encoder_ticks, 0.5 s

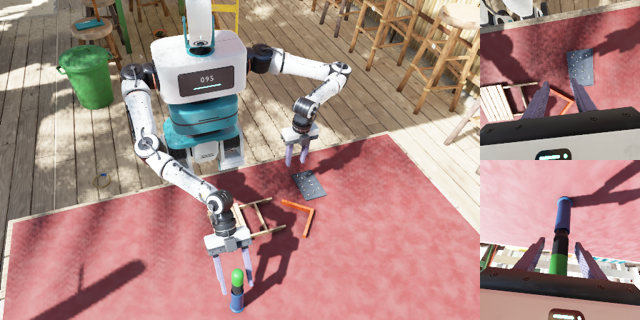R joints 75 4 -73 40 43 -57 42, 773 -89 151, 64 0 -77, 0 100 0, 70. L joints 69 66 -69 124 85 -96 56, 370 279 167, 0 -1 -100, 0 100 -1, 50. Torso joints 374. Base. Camera 1231 -249 1186, -66 23 -72, 32 95 1
2904,2094,1217,2509,2538,1396,2530,70,2837,2800,1265,3457,3009,955,2686,50,374,0,0,2048

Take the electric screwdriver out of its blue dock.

2907,2056,1224,2424,2546,1436,2494,70,2837,2800,1265,3456,3010,955,2686,50,374,0,0,2048
